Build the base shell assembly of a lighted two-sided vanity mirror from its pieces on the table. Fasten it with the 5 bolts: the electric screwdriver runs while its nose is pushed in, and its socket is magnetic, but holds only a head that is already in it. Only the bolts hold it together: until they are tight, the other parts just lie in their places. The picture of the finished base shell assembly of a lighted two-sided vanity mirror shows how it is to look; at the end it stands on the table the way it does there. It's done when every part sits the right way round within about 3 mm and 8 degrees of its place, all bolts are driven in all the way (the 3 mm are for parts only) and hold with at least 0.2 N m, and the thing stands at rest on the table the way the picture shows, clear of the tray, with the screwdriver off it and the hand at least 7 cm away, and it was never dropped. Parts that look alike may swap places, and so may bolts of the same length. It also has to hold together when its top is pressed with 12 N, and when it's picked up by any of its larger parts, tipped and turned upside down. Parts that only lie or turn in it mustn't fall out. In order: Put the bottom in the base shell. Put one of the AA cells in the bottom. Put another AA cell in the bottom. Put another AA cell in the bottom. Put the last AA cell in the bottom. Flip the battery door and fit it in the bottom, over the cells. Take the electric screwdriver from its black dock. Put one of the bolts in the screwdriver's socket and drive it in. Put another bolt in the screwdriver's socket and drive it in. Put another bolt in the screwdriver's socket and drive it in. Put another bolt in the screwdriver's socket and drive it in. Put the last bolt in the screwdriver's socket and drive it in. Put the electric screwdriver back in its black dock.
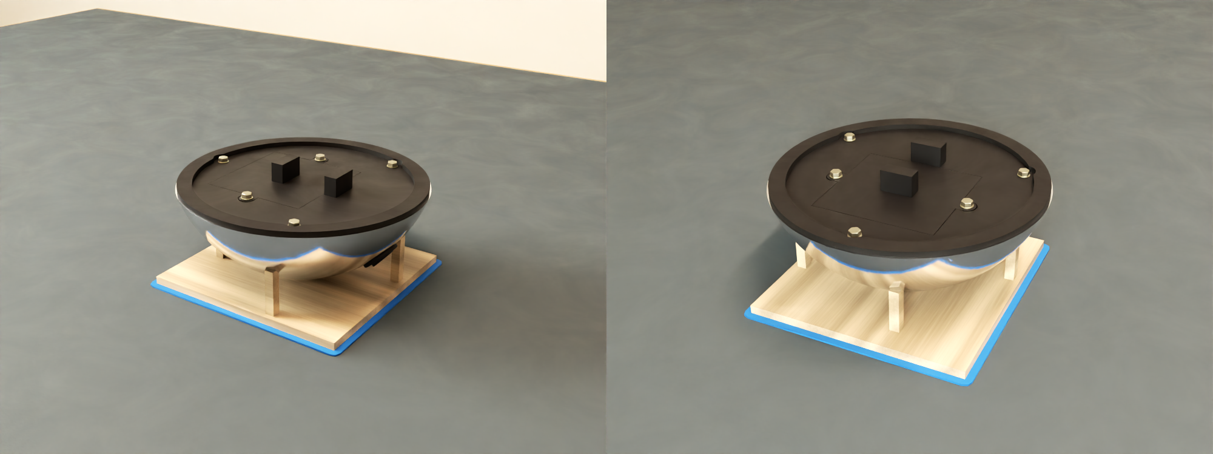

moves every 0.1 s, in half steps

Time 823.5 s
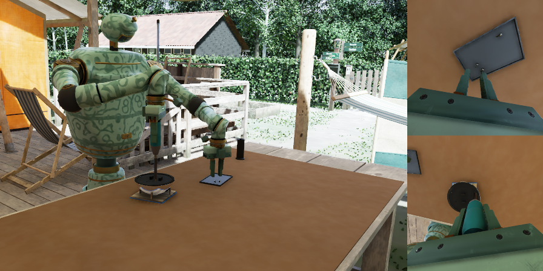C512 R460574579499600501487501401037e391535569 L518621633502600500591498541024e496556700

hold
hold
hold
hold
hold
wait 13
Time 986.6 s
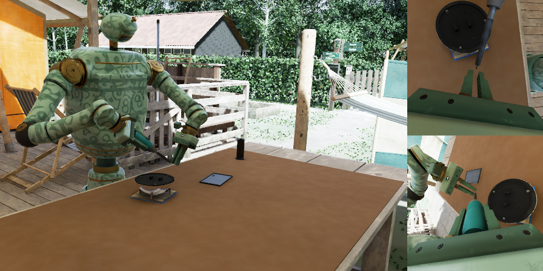C512 R449581603562562548508556417037e346571585 L474606622461588473441499580011e495565711

R499462494479500527500 L509480508498502500500
R508464499474500534500 L516478513497512495500
R516464501469500539500 L523478518494524489500
R520468501467500541500 L529486523491538482500
R522472504467500541500 L532496526488550476500
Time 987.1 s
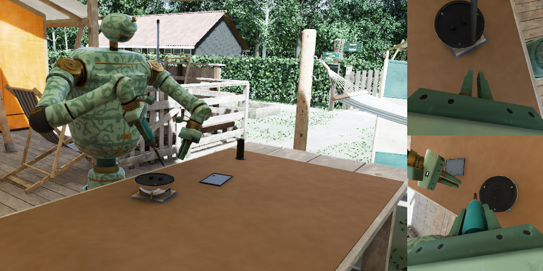C512 R452574603535589528493532406037e365555571 L480601626464590475459508591011e498562713

R523478508467500541500 L534504528486558473500
R525484510467500539500 L536506530487560471500
R525492510472500536500 L537506531488562474500
R523500508477500531500e584450518 L539508531490564474500
R515504505483500519500 L540510529492562476500
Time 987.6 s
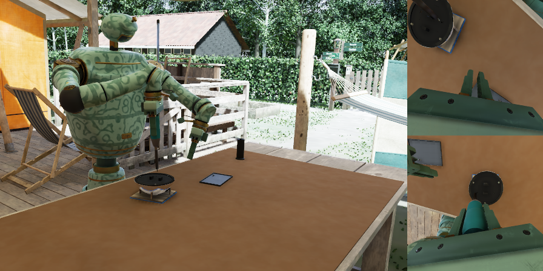C512 R457572604503600503487504401037e392536570 L490604634475595482517522596011e500560716

R508506503490500511500 L536510528492562476507
L534510528494564477500
L536512528494566477512
L540514529495566479500
L538516529497566481500
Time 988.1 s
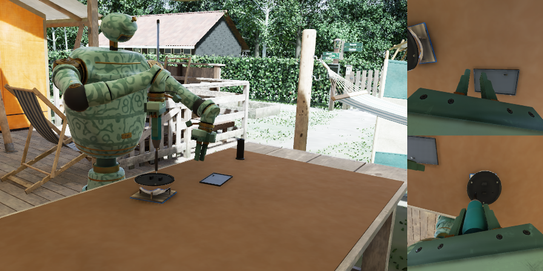C512 R458573604500600501487501401037e395535571 L500607642485598489570519569023e501560719

L536516528499566482500e497510508
L536516526499566482500
L536516528501566482500
L536516530503566484500
L534520530504566487500
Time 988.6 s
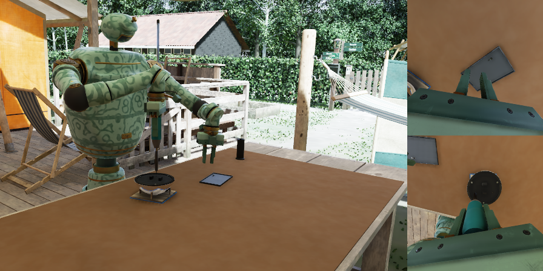C512 R458573604500600501487501401037e395535571 L510612649495600495599505516023e501562722

L534522526504564487500
L529526521504550488500
L522532516503536492500
L511530510503520496500
L502524502500508498500
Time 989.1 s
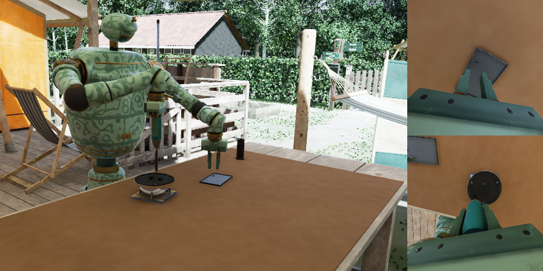C512 R458573604500600501487501401037e395535571 L516619653501600499598499481023e499564723

L498514500
hold
hold
L500498502500500500500
hold
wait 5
